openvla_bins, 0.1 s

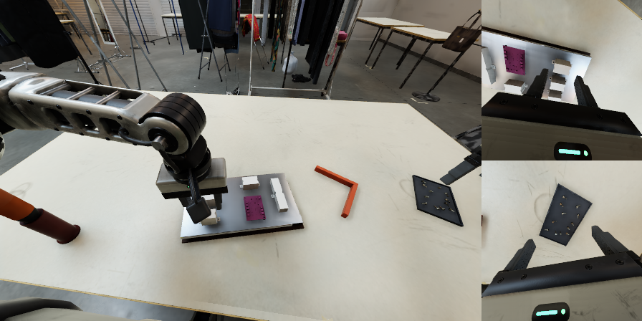R 590 43 415, 0 69 72, 99 -8 8, 110. L -80 98 355, 1 69 72, -99 9 -7, 51. Base. Head 6 46. Camera 436, 0 -69 -72

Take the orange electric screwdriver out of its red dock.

128 128 128 128 128 128 255 128 128 128 128 128 128 119 128 128 128 128 128
